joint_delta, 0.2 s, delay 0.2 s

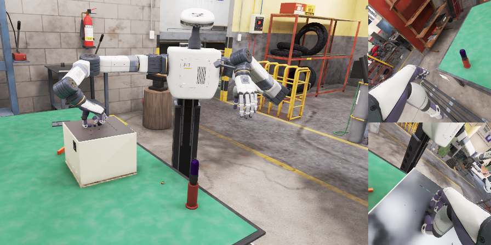R joints 93 69 -103 67 130 -101 -117, 460 -472 195, -5 4 -100, -43 90 6, 14, tips 17 25 106, 17 65 108, 7 43 73, -10 41 64, -22 40 58. L joints 74 27 -50 99 45 -103 50, 613 118 333, 0 0 -100, -100 0 0, 96, tips 15 12 123, 21 -106 124, 4 -106 125, -13 -107 122, -28 -104 102. Torso joints 687. Base. Camera 1709 -232 655, -94 11 -32, 10 99 5

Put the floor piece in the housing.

R513502509502499483513499t500502500i500500500m500500500r500499502l501499502 L500500500501500500500500 B500500500
